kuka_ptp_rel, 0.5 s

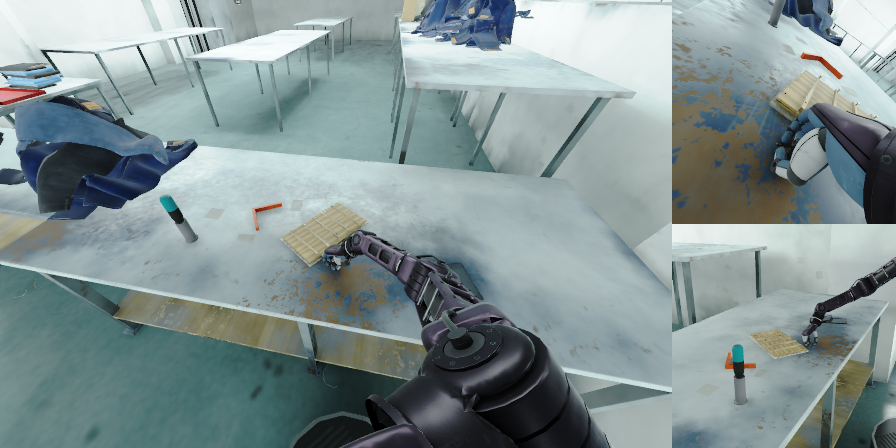R joints 30 40 -38 52 86 -40 -34, 531 -302 -3, -6 21 -97, 96 27 0, 2, tips 15 29 90, 15 50 91, 5 37 62, -8 34 55, -18 33 50. Torso joints 730. Base. Head -34 44. Camera 118 -48 694, 59 -40 -70, -56 -83 0

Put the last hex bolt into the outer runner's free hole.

GRIP(0.0)
SET_thumb({thumb_x -0.2, thumb_y 6.6, thumb_z -0.7})
SET_index({index_x 0.4, index_y -8.5, index_z 0.0})
